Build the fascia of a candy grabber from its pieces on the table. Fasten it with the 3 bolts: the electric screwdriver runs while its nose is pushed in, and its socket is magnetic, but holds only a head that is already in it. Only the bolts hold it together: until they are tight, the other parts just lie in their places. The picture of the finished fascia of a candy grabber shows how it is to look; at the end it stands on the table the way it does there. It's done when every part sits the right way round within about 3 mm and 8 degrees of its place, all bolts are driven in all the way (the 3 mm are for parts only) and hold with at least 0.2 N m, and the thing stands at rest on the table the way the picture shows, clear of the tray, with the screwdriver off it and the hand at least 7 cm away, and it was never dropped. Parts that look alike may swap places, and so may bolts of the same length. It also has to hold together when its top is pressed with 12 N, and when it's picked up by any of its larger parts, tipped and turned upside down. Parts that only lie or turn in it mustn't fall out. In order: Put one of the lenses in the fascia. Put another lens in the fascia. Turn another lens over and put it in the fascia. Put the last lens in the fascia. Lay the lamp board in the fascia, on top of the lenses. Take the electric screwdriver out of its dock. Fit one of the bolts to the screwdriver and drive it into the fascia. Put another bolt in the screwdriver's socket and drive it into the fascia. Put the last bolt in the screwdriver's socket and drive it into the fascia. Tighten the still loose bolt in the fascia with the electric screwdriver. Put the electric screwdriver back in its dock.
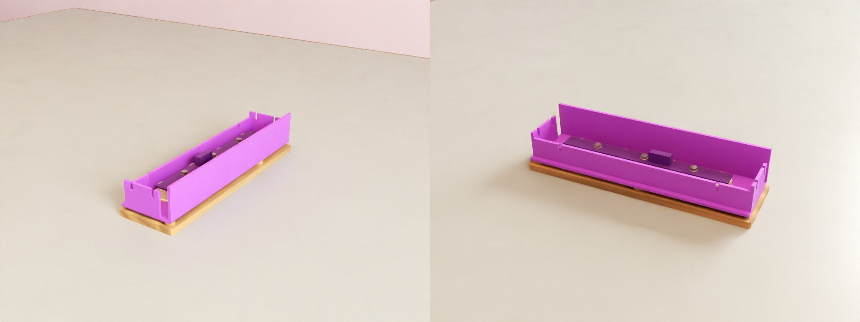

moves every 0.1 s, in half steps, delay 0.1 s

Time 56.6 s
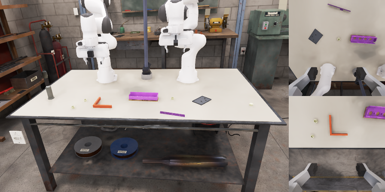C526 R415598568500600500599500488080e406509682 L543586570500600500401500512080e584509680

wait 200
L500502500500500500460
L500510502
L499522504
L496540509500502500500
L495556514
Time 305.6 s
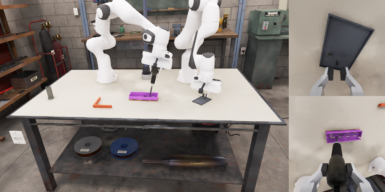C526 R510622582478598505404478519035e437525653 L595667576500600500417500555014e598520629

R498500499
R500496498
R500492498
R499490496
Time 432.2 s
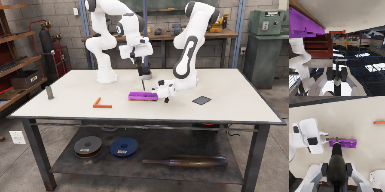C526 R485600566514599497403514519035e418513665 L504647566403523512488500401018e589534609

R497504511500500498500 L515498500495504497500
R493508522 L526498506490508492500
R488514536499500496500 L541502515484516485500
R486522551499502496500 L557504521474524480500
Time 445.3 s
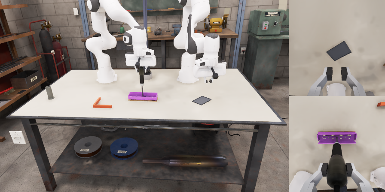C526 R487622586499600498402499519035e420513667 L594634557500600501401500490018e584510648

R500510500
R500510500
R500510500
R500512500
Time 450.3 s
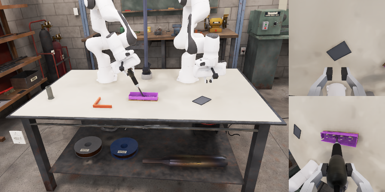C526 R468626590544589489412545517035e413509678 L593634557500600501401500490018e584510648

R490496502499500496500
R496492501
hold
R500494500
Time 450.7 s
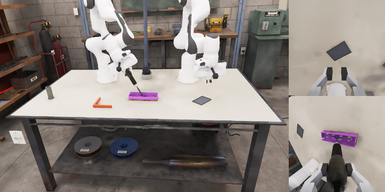C526 R466626590546588489413547516035e412509679 L594634557500600501401500490018e584510648

hold
hold
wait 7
R500496500
R500490500
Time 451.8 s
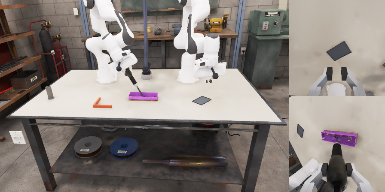C526 R466625590546588489413547516035e412509680 L594634557500600501401500490018e584510648

R500482500
R506470500503500503500
R516460500504500509500
R533452498505500513500
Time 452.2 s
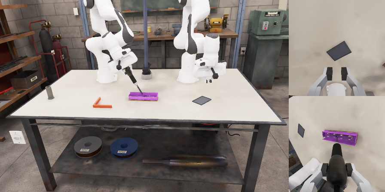C526 R467621591544590490412545517035e411509683 L594634557500600501401500490018e584510648

R549450496505500519500
R565454494506498525500
R579460493508498531500
R586470489508498533500
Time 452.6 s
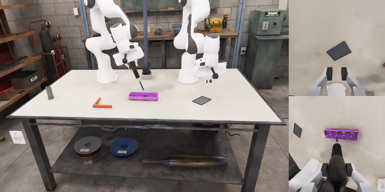C526 R481611589524597496405524519035e413509682 L594634557500600501401500490018e584510648

R587478486505498536500
R586492481505498536500
R586502481502498534500
R571518480501500531500
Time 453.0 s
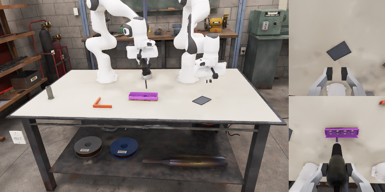C526 R497608586499600500402499519035e422514665 L593634557500600500401500490018e584510648

R556526484500500523500
R536534489500498515500
R523532494500498508500
R510526498
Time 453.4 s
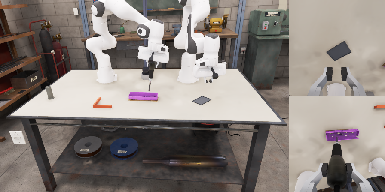C526 R508615583482598501403482519035e430522654 L594634557500600501401500490018e584510648

R504518499
hold
R500500500500500502500
R500498500
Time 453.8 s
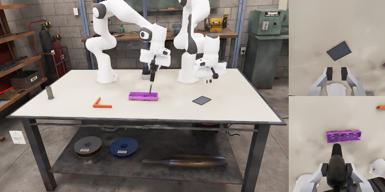C526 R508618583481598501404482519035e431522653 L594634557500600501401500490018e584510648

hold
hold
hold
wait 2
R500498500500500502500
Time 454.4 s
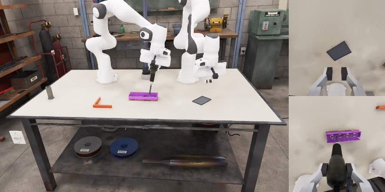C526 R508618583481598501404481519035e431523653 L593634557500600501401500490018e584510648

hold
hold
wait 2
R500504500
R500510500
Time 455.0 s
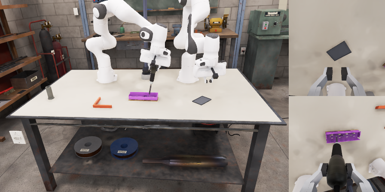C526 R508618583480598501404480519035e431523653 L594634557500600501401500490018e584510648

R500514500
R500512500
R500508500
R500504498
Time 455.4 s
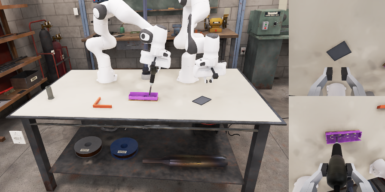C526 R508621583480598501404480519035e432524652 L594634557500600501401500490018e584510648

R500502500
R500502500
R500502500
hold
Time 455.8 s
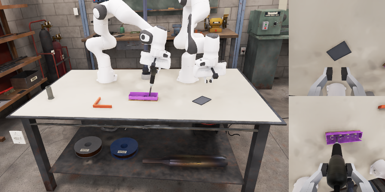C526 R508622583480598501404481519035e432524651 L594634557500600501401500490018e584510648

R498500500
R496500501
R494498501500500500500
R490498500500500498500
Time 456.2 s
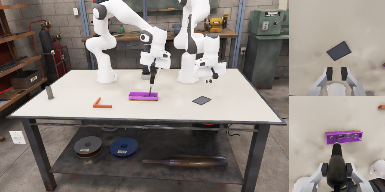C526 R508622583481598501404481519035e431523652 L594634557500600501401500490018e584510648

R484498502499500494500
R480498503498500490500
R479498505497500488500
R479498505497500488500
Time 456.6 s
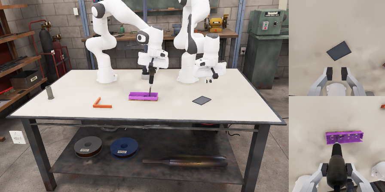C526 R504622583490599499402490519035e427520655 L594634557500600501401500490018e584510648

R479498505497502488500
R481498505498502490500
R484498504498500492500
R490498502
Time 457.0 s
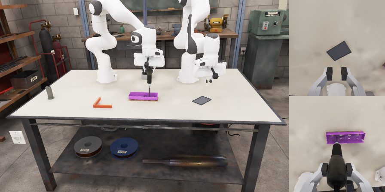C526 R500621585499600497402499519035e424517660 L594634557500600501401500490018e584510648

R496498501500500500500
hold
hold
hold
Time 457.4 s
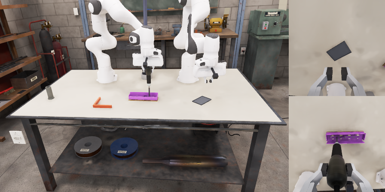C526 R499621585499600497402500519035e423516660 L593634557500600501401500490018e584510648

hold
hold
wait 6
R498502500
R498504500
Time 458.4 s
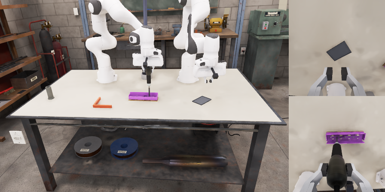C526 R499621585499600497402500519035e423517660 L593634557500600501401500490018e584510648

R498506500
R500508500
R500510500
hold
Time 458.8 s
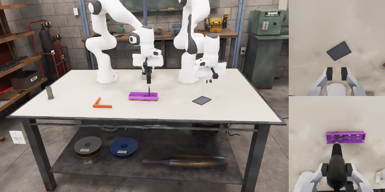C526 R500622584499600497402500519035e423517660 L594634557500600501401500490018e584510648

R498510500
R498512500
hold
R498510500
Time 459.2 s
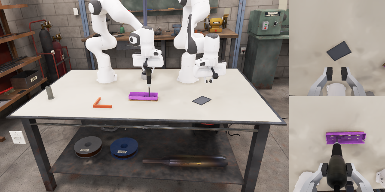C526 R500622584499600497402500519035e424517659 L594634557500600501401500490018e584510648

R499512502
R499514502
R499514502
hold
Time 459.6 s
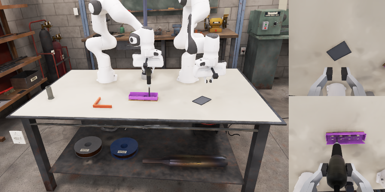C526 R500623584499600497402499519035e424517659 L594634557500600501401500490018e584510648

R499516502
hold
R499518502
hold
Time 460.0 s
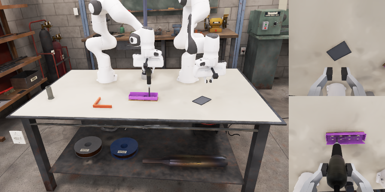C526 R500623584499600497402499519035e424517659 L594634557500600501401500490018e584510648

R499518502
hold
hold
hold
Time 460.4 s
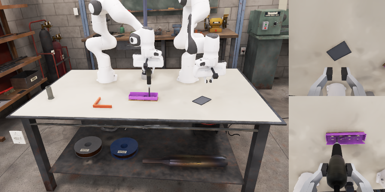C526 R500623584499600497402499519035e424517659 L594634557500600501401500490018e584510648

hold
hold
hold
hold
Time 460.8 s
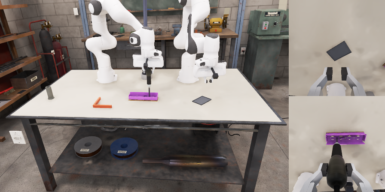C526 R500623584499600497402499519035e424517659 L594634557500600501401500490018e584510648

hold
hold
hold
hold
hold
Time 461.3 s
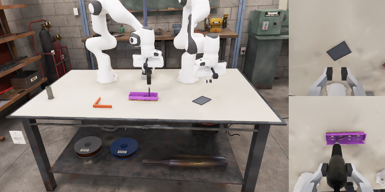C526 R500623584499600497402499519035e424517659 L594634557500600501401500490018e584510648

hold
R499514502
R499512502
R499508502
R500502502
R506500500501500504500
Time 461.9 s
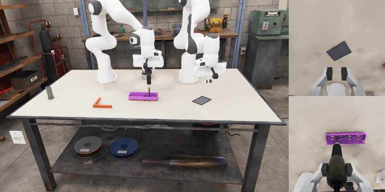C526 R500622584499600497402499519035e424517659 L594634557500600501401500490018e584510648

R515500500502500510500
R526502498504500516500
R533504494505500521500
R542506494504500524500e547536466
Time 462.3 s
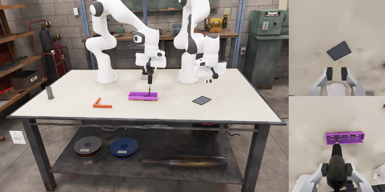C526 R505622583486599499403486519035e428521654 L593634557500600501401500490018e584510648

R544508493504500524500
R546510493504498524500
R546512493504498524500
R542512494503500520500
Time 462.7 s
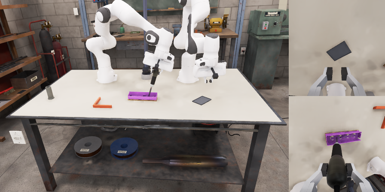C526 R513624582466594503408466518035e440532646 L594634557500600501401500490018e584510648

R528508495501500512500
hold
hold
L500500500
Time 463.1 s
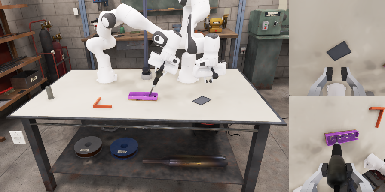C526 R517625581460591505410460518035e445537644 L594634557500600501401500490018e584510648

hold
hold
L500500500
hold
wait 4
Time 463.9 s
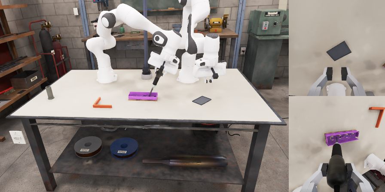C526 R517625581460591505410460518035e445537644 L594634557500600501401500490018e584510648

hold
hold
hold
hold
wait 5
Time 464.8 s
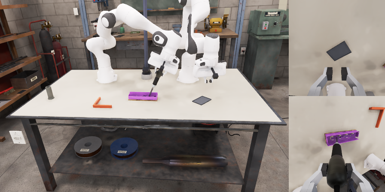C526 R517625581460591505410460518035e445537644 L594634557500600501401500490018e584510648

hold
hold
hold
hold
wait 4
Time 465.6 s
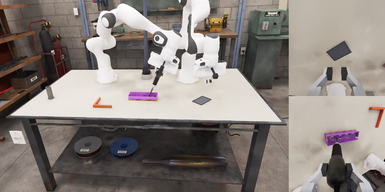C526 R517625581460591505410460518035e445537644 L594634557500600501401500490018e584510648

hold
hold
hold
hold
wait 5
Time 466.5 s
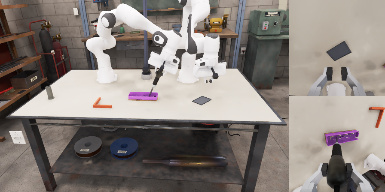C526 R517625581460591505410460518035e445537644 L594634557500600501401500490018e584510648

hold
hold
hold
hold
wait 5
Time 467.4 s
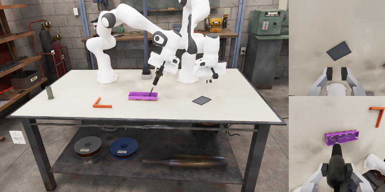C526 R517625581460591505410460518035e445537644 L594634557500600501401500490018e584510648

hold
hold
hold
hold
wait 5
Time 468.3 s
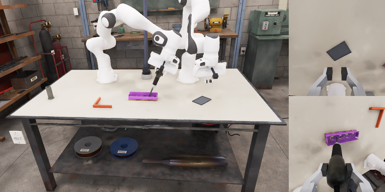C526 R517625581460591505410460518035e445537644 L594634557500600501401500490018e584510648

hold
hold
hold
hold
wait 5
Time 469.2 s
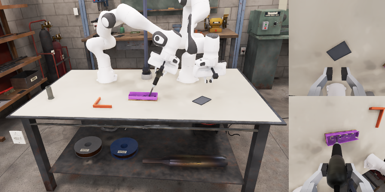C526 R517625581460591505410460518035e445537644 L594634557500600501401500490018e584510648

hold
hold
hold
hold
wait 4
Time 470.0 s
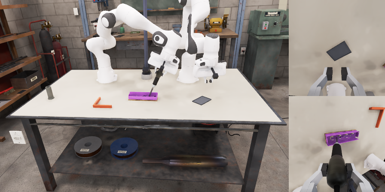C526 R517625581460591505410460518035e445537644 L594634557500600501401500490018e584510648

hold
hold
hold
hold
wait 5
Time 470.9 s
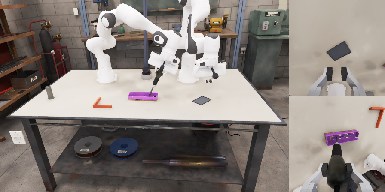C526 R517625581460591505410460518035e445537644 L594634557500600501401500490018e584510648

hold
L504500499
L514500499
L527500500
L541500498
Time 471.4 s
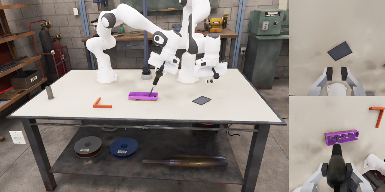C526 R517625581460591505410460518035e445537644 L597634557500600501401500490018e585511648

L555500499
L570500499
L574500498
L565502498
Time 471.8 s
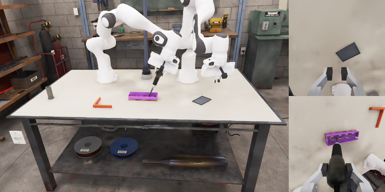C526 R517625581460591505410460518035e445537644 L612634556500600501401500490018e588511646

L551502500
L537498499
L523498500
hold
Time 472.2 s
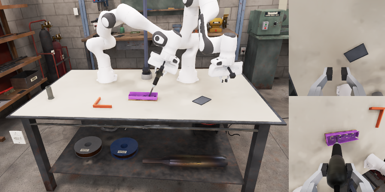C526 R517625581460591505410460518035e445537644 L619634556500600501401500490018e591512645

hold
hold
hold
hold
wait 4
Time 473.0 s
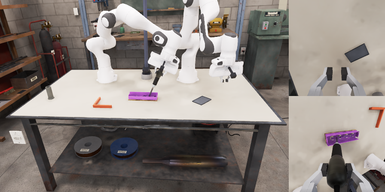C526 R517625581460591505410460518035e445537644 L619634556500600501401500490018e591512645

R506502499498500500500
R510504498499500502500
R511506495500498506500
R513508495502500508500
R514508497500500508500
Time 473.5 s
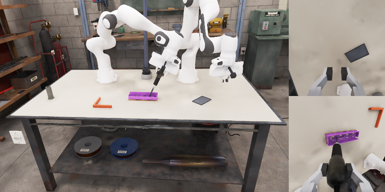C526 R519626581457590505412456517035e449542643 L619634556500600501401500490018e591512645

R512504499500498508500
R508500500
R502494500
R500490500
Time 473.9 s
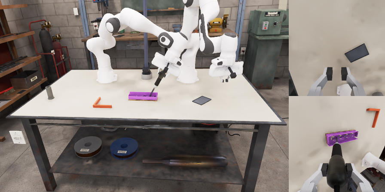C526 R521627581453588505414453517035e452545642 L619634556500600501401500490018e591512645

R500490500
hold
hold
hold
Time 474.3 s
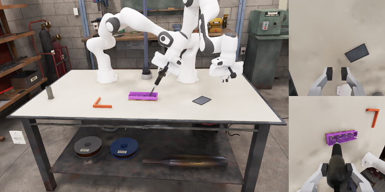C526 R521626581453588505413453517035e451544642 L619634556500600501401500490018e591512645

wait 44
R500492500
R500486500
R494476501500502500500
R482468502
R463462507501504498500
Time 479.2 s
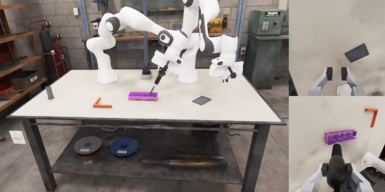C526 R520623581453588506414453517035e450542643 L619634556500600501401500490018e591512645

R444462514503506497500
R426462518503506495500
R413464522503506495500
R404466522502508493500 L500500500
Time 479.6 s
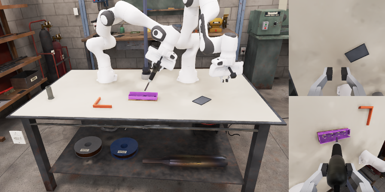C526 R504614585457590508413456520035e438528650 L619634556500600501401500490018e591512645

R401472523502508493500
R401472525503508495500
R401474525501508496500
R402476522500508494500
